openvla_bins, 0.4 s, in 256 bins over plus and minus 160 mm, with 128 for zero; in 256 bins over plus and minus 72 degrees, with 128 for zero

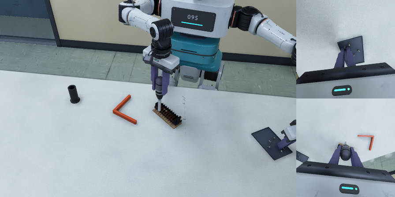R 45 -37 1054, 1 71 70, -77 -44 45, 35. L 566 196 1144, -7 51 86, -96 19 -20, 9. Base. Camera 961, 0 -71 -70

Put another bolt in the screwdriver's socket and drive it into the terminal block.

128 128 128 128 128 128 51 128 128 128 128 128 128 1 128 128 128
